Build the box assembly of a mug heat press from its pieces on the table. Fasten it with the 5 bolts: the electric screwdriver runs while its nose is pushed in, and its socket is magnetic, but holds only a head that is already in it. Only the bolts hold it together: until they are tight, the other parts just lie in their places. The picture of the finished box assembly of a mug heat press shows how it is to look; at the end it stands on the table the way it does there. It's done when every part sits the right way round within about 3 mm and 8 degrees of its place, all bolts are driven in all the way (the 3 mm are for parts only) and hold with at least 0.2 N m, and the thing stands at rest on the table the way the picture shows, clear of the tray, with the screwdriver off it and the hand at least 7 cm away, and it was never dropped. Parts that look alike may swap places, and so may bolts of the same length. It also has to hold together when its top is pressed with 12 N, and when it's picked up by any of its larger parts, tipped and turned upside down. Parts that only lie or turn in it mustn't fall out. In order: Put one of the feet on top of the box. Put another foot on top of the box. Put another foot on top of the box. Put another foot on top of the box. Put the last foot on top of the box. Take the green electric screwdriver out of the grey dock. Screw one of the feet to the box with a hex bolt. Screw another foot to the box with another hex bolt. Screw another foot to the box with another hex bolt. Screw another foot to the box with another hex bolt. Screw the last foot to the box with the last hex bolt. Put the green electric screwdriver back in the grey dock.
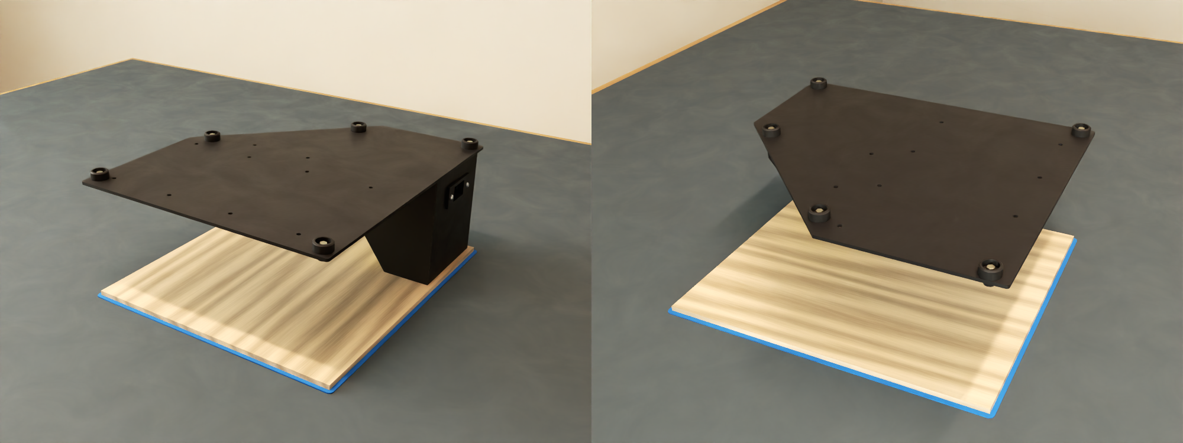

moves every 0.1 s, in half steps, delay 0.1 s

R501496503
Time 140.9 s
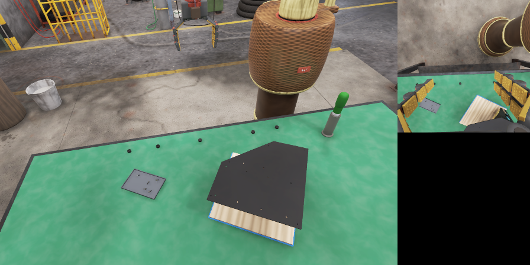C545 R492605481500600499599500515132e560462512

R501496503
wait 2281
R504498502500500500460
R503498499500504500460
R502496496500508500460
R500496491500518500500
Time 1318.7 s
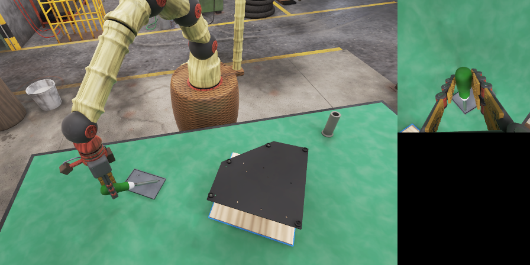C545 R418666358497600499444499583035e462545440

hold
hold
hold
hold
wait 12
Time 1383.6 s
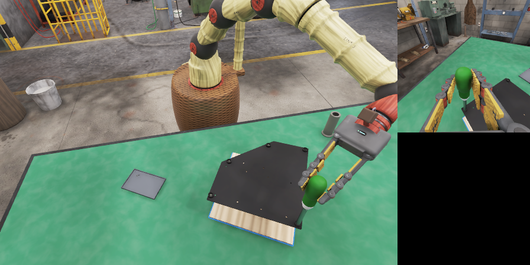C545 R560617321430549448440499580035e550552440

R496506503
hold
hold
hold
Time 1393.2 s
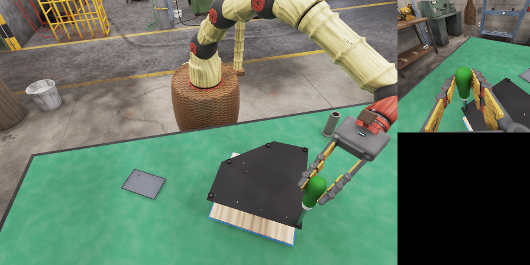C545 R560617321430549448440499580035e550553440

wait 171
R496502503
R496498503
R496492503
R496484503
R494476503
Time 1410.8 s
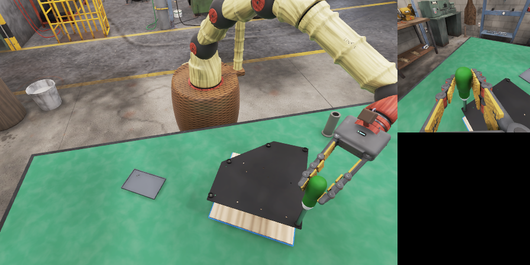C545 R560616321430549448440499580035e550552440

R487464507501502498500
R471452512502504496500
R447458517504506493500
R424470518506508489500
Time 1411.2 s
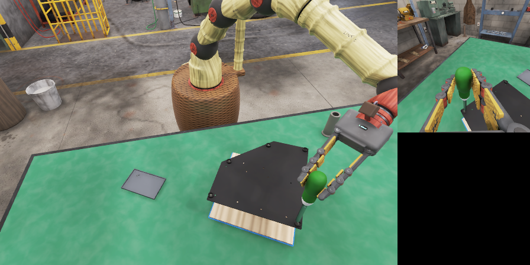C545 R556611322430551450441499581035e546547443

R406478522509512487500
R398486529510512485500
R394492531510512485500
R394496531509512484500
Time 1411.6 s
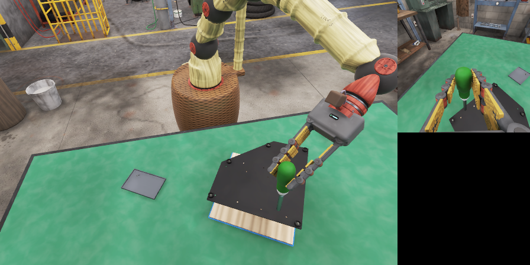C545 R538608326432560458447499585035e534537446

R393502528509514484500
R393504528510514485500
R391504532510512485500
R392502535509512484500
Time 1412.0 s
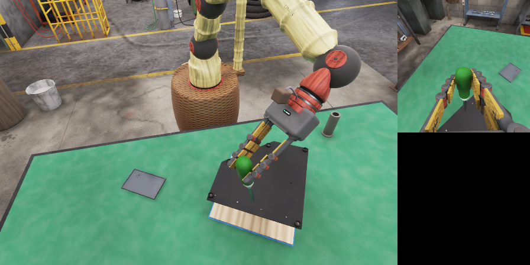C545 R516609331436569468454499589035e522531450

R393502537507512483500
R394502536507512483500
R396504537509512484500
R397508535508512486500
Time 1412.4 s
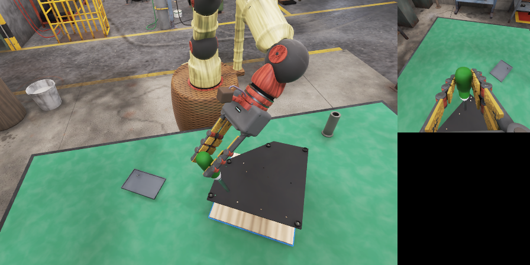C545 R494610338442578476461500592035e511526454

R400514537506512485500
R402520538506512485500
R406528540506512485500
R406534538505510487500
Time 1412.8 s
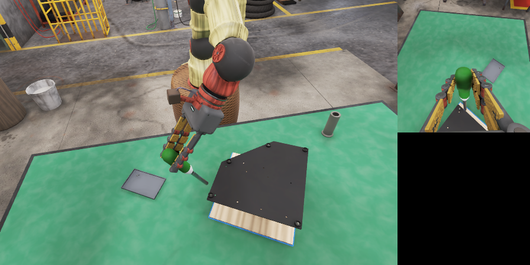C545 R474615345450585484469499595035e502524457

R406538538503510486500
R406538540503510486500
R407538541504510484500
R409540542504510484500
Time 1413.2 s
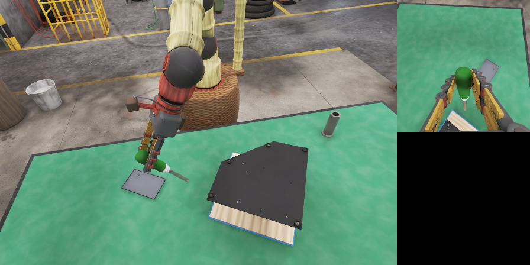C545 R455623352458590490476499597035e492524458

R411542543503510486500
R412544545503510486500
R415542547503512486500
R416540545503512486500
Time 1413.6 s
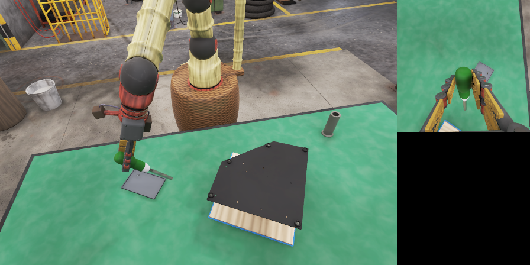C545 R436633361468595495482499598035e483526457

R415538543503510486500
R414540544501510485500
R414540544501510485500
R414540544500510487500
